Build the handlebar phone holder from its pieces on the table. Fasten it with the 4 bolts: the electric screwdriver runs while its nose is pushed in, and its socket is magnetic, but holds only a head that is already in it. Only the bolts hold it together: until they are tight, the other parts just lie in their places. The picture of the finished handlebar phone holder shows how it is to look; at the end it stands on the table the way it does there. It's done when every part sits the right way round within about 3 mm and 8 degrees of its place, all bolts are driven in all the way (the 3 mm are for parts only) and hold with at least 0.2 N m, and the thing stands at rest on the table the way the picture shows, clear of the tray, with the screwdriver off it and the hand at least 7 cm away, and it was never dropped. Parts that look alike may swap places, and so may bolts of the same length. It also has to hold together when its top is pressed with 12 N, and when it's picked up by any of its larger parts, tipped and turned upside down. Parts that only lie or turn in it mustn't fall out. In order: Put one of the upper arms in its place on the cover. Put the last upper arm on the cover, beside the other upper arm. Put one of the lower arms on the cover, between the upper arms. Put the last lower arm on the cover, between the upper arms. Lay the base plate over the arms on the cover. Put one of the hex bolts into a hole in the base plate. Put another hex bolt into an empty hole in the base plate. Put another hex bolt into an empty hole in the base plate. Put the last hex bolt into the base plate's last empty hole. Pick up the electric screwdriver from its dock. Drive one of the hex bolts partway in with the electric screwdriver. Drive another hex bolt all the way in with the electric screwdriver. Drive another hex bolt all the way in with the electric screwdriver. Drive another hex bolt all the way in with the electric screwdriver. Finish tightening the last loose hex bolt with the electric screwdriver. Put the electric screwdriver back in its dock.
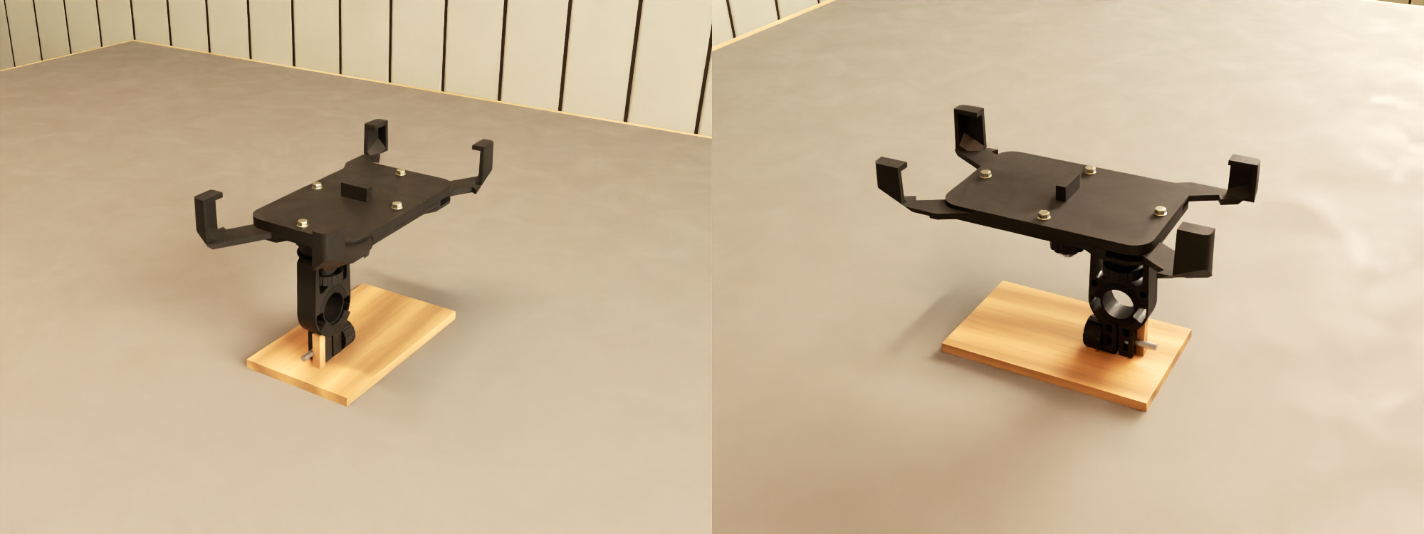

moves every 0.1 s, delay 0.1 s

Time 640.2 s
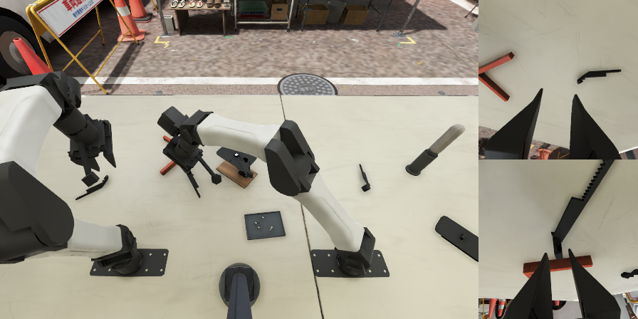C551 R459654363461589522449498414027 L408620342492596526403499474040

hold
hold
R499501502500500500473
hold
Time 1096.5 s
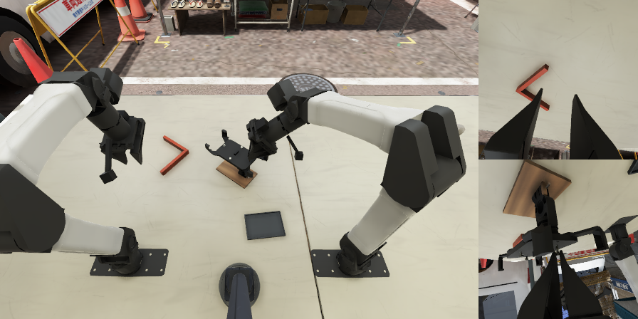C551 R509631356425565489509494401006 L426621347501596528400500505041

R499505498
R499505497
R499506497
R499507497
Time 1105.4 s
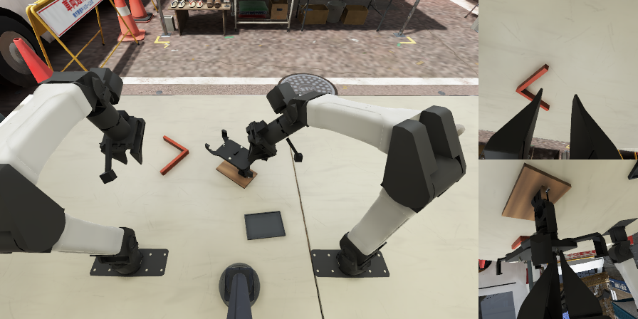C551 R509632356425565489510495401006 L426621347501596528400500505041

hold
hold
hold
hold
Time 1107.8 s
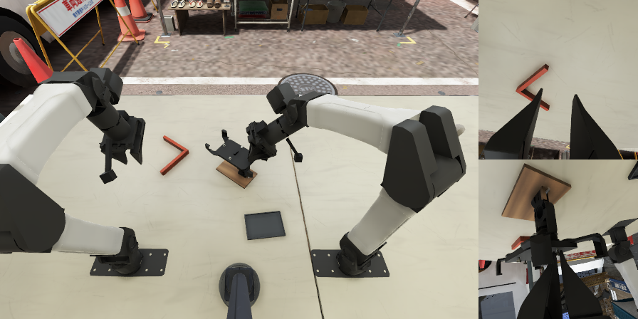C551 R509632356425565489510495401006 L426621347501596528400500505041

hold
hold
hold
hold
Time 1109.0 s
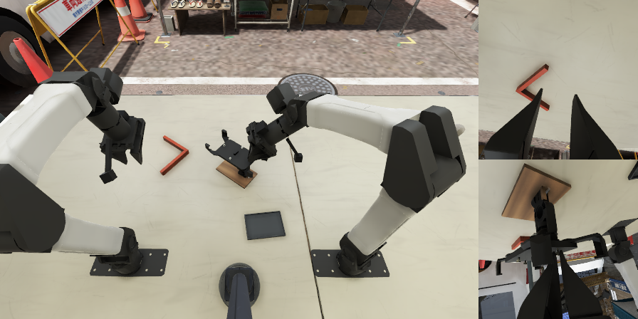C551 R509632356425565489510495401006 L426621347501596528400500505041

hold
hold
hold
hold
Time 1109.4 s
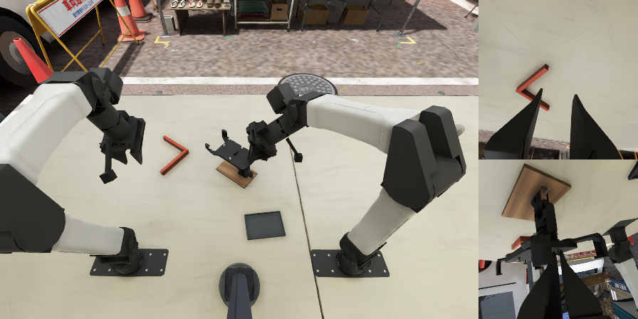C551 R509632356425565489510495401006 L426621347501596528400500505041

hold
hold
hold
hold
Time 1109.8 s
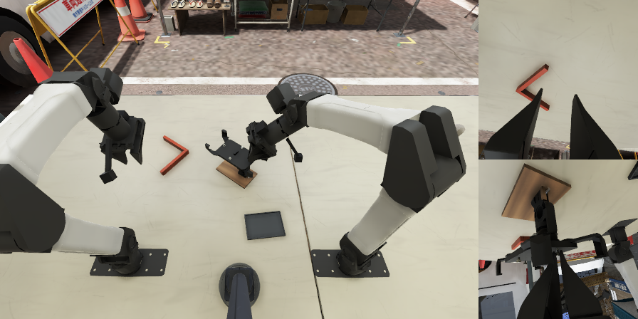C551 R509632356425565489510495401006 L426621347501596528400500505041

hold
hold
hold
hold
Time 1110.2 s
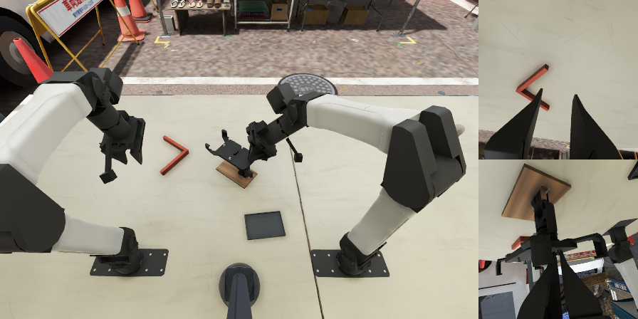C551 R509632356425565489510495401006 L426621347501596528400500505041

hold
hold
hold
hold
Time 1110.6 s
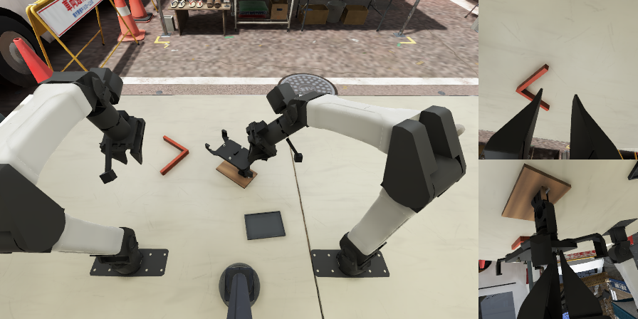C551 R509632356425565489510495401006 L426621347501596528400500505041

hold
hold
hold
hold
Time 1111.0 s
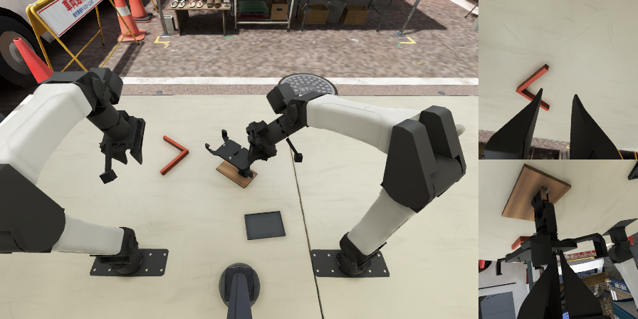C551 R509632356425565489510495401006 L426621347501596528400500505041

hold
hold
hold
hold
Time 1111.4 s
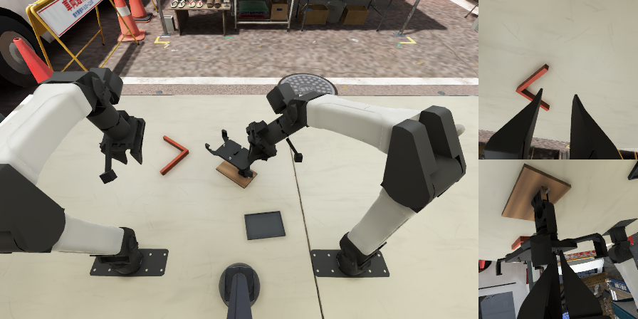C551 R509632356425565489510495401006 L426621347501596528400500505041

hold
hold
R499502500500500500514
R499502500500500500507
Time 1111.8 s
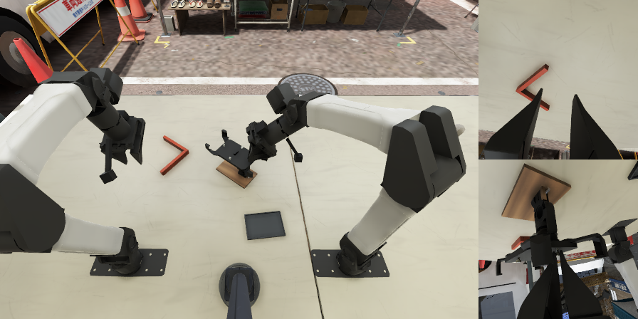C551 R509632356425565489510495401014 L426621347501596528400500505041

R500502500
hold
hold
hold
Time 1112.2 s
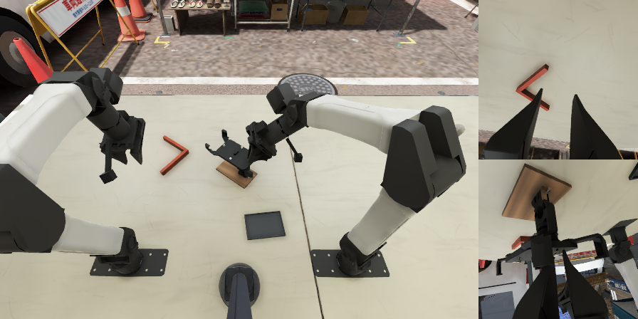C551 R509632356425565489510495401013 L426621347501596528400500505041

hold
hold
hold
hold
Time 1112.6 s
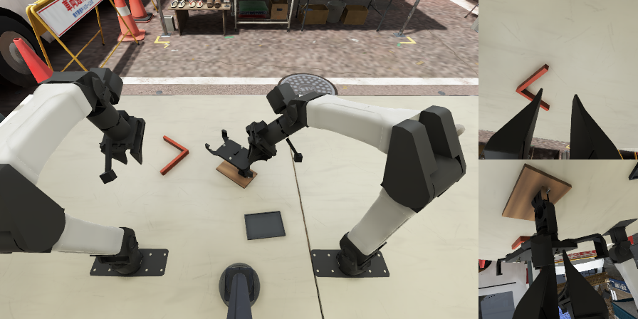C551 R509632356425565489510495401013 L426621347501596528400500505041

hold
hold
hold
hold
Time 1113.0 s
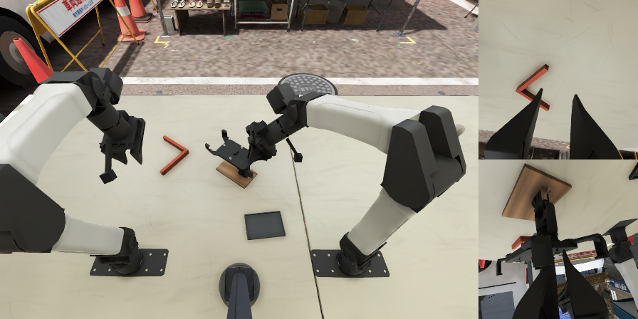C551 R509632356425565489510495401013 L426621347501596528400500505041

hold
hold
hold
hold
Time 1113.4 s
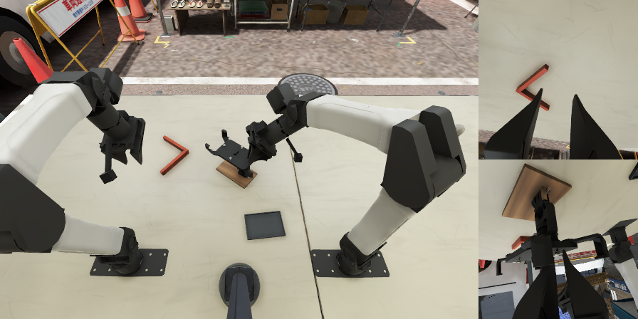C551 R509632356425565489510495401013 L426621347501596528400500505041

hold
hold
hold
hold
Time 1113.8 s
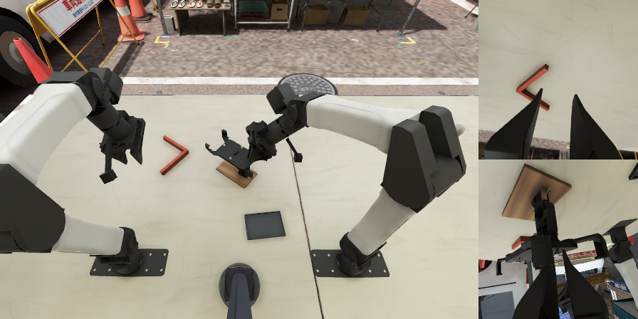C551 R509632356425565489510495401013 L426621347501596528400500505041

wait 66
R500497500
R501492501
R505486505500503499500
R510481512500507498500
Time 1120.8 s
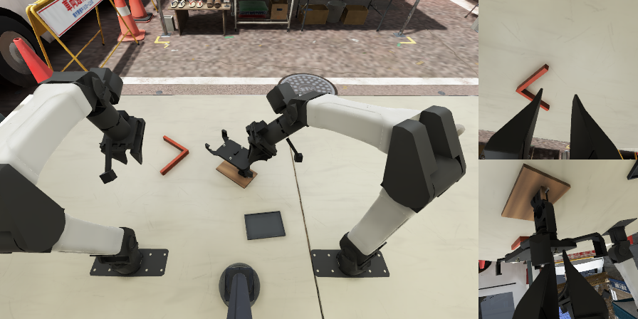C551 R510631356425565489509494401013 L426621347501596528400500505041

R521478520500513496500
R532477526500519494500
R542479530500525493500
R546481532499527493540
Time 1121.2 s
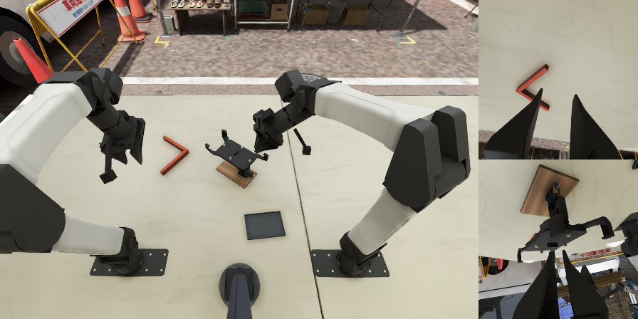C551 R519624364428570503490494401013 L426621347501596528400500505041

R549484531498529493540
R551486530499530493540
R554489527499530494523
R555491525499530494500
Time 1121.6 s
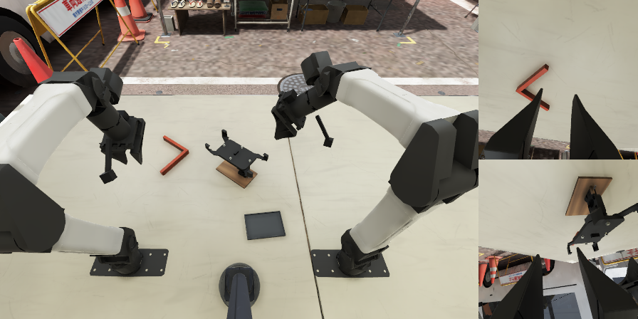C551 R537619376441576527453494412060 L426621347501596528400500505041

R556491522499531495500
R557492518500531495500
R559492513500532496500
R561491509500532497500
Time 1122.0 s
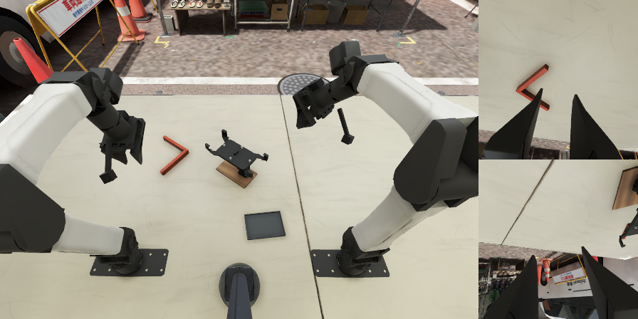C551 R558617384461580545422497437059 L426621347501596528400500505041

R561490506501532497500
R562491504502532497500
R561491502502532497500
R561491499502532497500
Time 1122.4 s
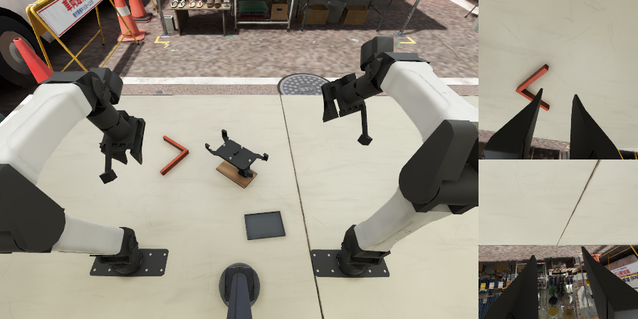C551 R581615386486581557403501475059 L426621347501596528400500505041

R560492495503532497500
R560493491504533498500
R561493488505533498500
R560495485505533498500
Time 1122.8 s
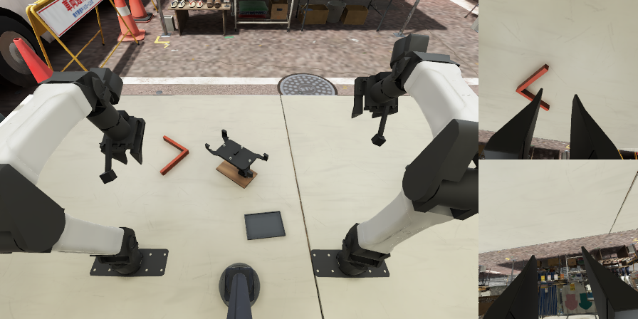C551 R604613384514579559402504518059 L426621347501596528400500505041

R559496482505532497500
R559498479505532497500
R557500474506532497500
R557502470507533497500
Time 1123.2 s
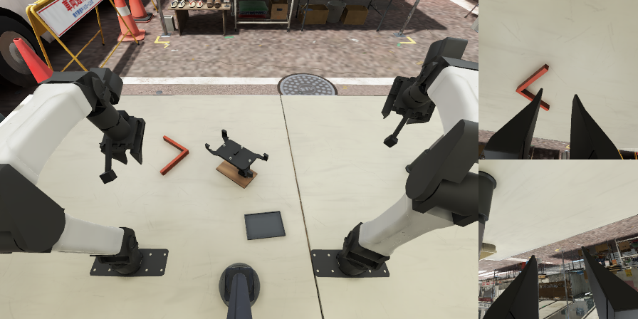C551 R627612377541575552418505557059 L426621347501596528400500505041

R552505467507531496500
R547507469507529496500
R536510476505523497500
R526511484503516498500
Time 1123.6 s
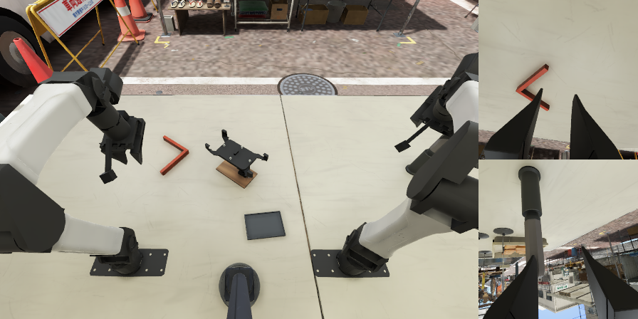C551 R644614366560569539443503582059 L426621347501596528400500505041

R517510493501508499500
R511509498
R507508501
R504506501
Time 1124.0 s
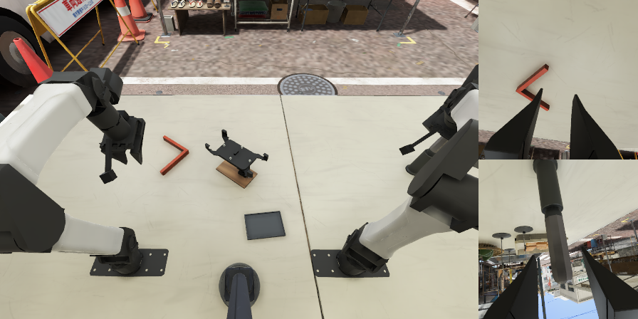C551 R651617363567567532455501589059 L426621347501596528400500505041

R502505500
hold
hold
hold
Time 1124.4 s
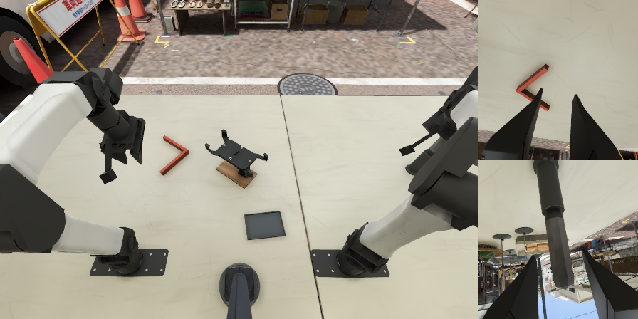C551 R652618363567567532456501590059 L426621347501596528400500505041

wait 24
R502502500
R504503502
R507505504
R511507506
R514508507
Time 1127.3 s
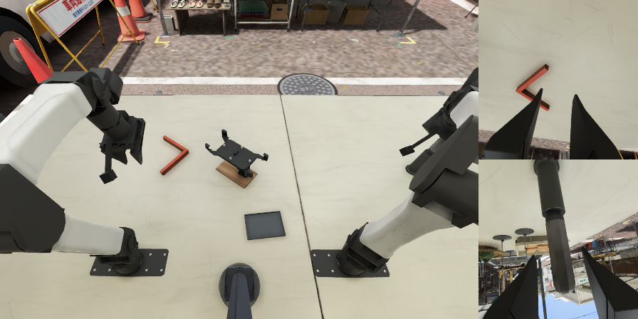C551 R654620364567568531456502590059 L426621347501596528400500505041

R516509509
R517511509
R515511508
R512509506
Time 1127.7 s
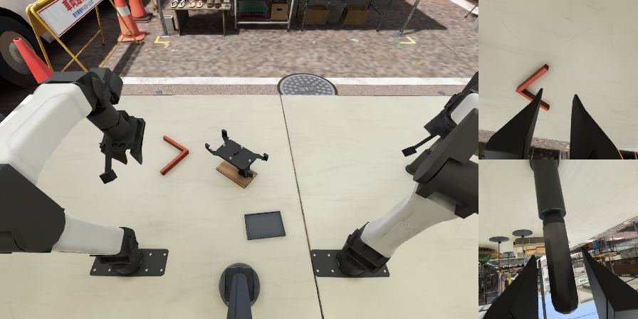C551 R659623366567567532456502590059 L426621347501596528400500505041

R507505504
hold
hold
R502499501501500500460
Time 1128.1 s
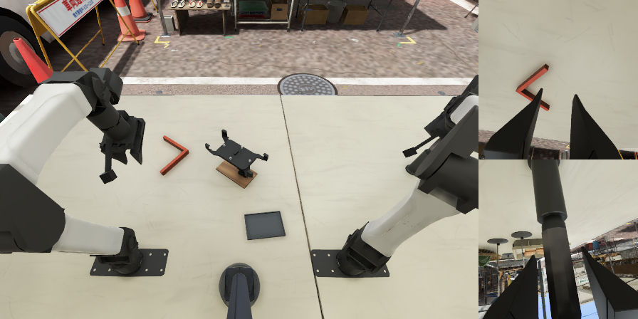C551 R661625367567568531456502590059 L426621347501596528400500505041

R502500501501500500460
R502500502500500500460
R502500501500500499470
hold
hold
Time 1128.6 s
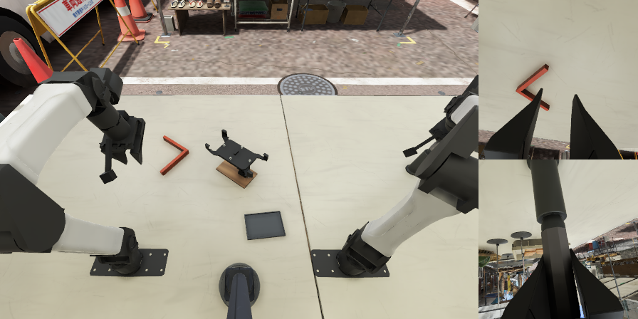C551 R661625367566568532456501590030 L426621347501596528400500505041

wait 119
R502498501 L500500500500501500460
R504486503503500497500 L504502499502505500500
R507471505505501495500 L509504498504511499500
R506458506 L515508499507519498500
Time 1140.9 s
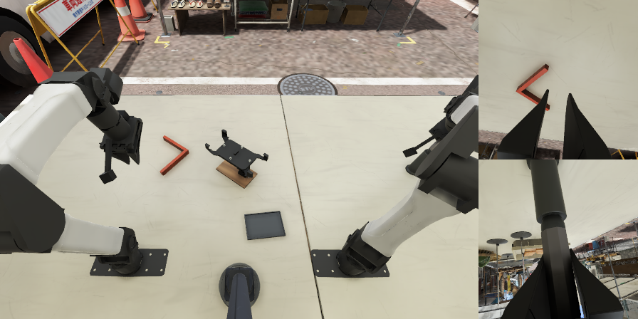C551 R661625367567567532456501590030 L426622347502596528400500507015

R508448506 L518510502509527498500
R508441507 L521511506512532499500
R509438506 L522511510514534499500
R505439508507500494500 L524510512515534499500
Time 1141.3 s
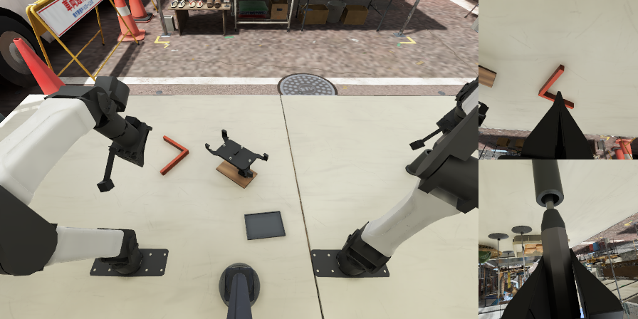C551 R660613367566569531456502590030 L433625348516591537409499542000

R502442511506499494500 L526508513516534499500
R495451517506496495500 L528506513516534500500
R486460526506492495500 L530504514517534501500
R475469536506487495500 L531503514518533501500
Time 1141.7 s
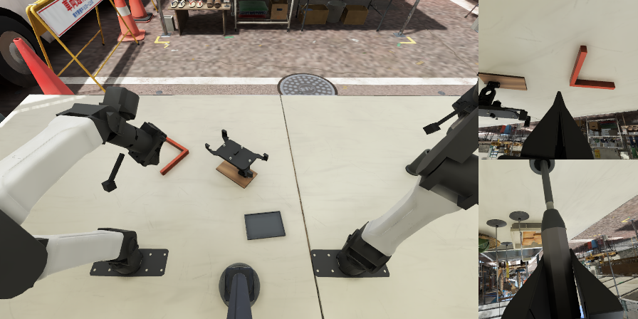C551 R659600369565568533454501589030 L442628352533584544432489573000

R467474543506484495500 L532502513519533500500
R461476547507483495500 L534501510520532500500
R458476547507483495500 L535499508521531500500
R456477545507483496500 L537498507521531500500
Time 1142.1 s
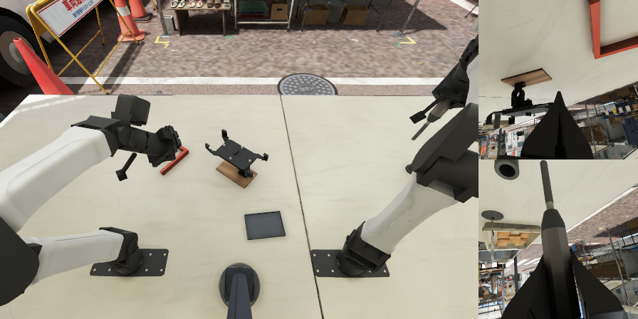C551 R644597383556569546436501577030 L456629358554572545472465589000

R454478543508483496500 L538497507522531500500
R451479539508483497500 L538496505523530500500
R448480535508483497500 L537495503523529500500
R447480532508483497500 L537493501524529499500
